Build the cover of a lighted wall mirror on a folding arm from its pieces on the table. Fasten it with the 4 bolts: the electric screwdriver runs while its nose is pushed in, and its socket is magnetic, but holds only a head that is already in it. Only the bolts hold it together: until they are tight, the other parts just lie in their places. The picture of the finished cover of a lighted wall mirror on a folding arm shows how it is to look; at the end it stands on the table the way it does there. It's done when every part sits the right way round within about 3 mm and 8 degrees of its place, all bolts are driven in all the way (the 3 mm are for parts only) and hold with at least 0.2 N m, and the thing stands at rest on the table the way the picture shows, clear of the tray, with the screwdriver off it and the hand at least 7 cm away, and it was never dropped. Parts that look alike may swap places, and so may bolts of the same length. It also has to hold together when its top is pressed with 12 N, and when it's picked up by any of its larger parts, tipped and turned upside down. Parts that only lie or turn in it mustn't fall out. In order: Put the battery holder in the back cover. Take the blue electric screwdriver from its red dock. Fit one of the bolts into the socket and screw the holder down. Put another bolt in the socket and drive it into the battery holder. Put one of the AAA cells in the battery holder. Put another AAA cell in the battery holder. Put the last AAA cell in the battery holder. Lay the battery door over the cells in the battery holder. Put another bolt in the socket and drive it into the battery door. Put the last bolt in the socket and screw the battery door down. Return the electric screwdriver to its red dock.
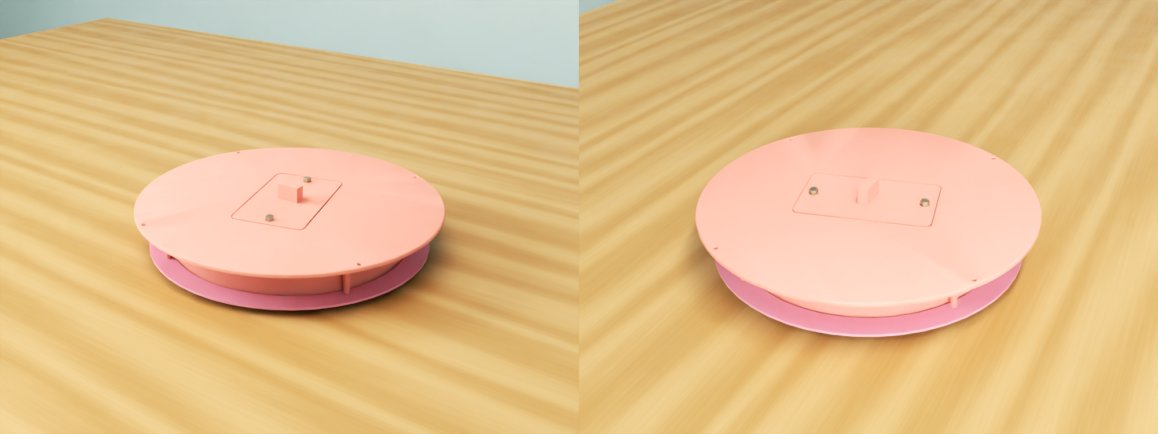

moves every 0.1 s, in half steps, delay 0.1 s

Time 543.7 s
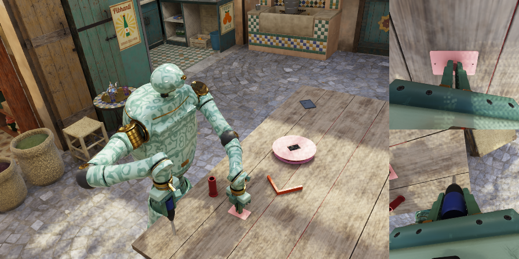C532 R450728470501600499437500422037e380688483 L518794523500600502562501422007e517740596

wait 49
L500494502
L500488502
L503476505
L508462509500498500500
L516452517500494500500
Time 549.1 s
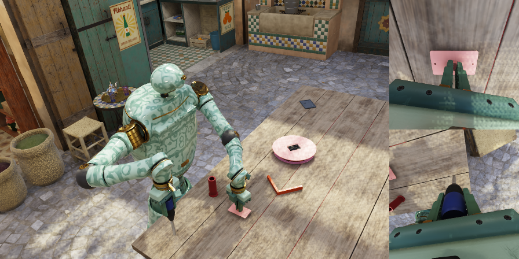C532 R450728470501600499437500422037e380688483 L519791524501600501563501422007e518740596

L524446528500490500500
L537448541500486500500
L552452550500482500500
L560466561502482502500e547500547
L563480568502482502500
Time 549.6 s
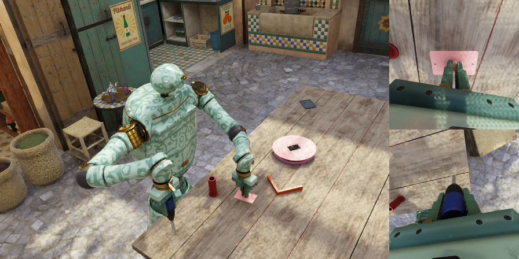C532 R450728470501600499437500422037e380688483 L529777534501600500572500430007e528739604

L565492574502480502500
L567496576502480500500
L567498576500480500500
L564498572500482502500e530502567
L564498570500482502500
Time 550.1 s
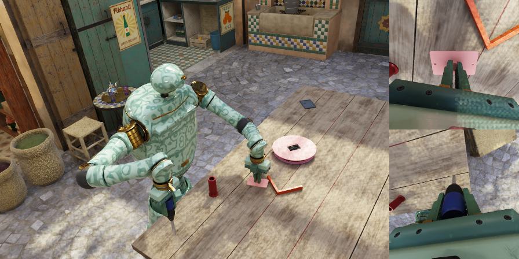C532 R450728470501600499437500422037e380688483 L547775553500600500583500444007e540740622

L564498570502482500500
L564496572502480500500
L565498576500480500500e516498564
L565498576500482500500
L566494578500482500500
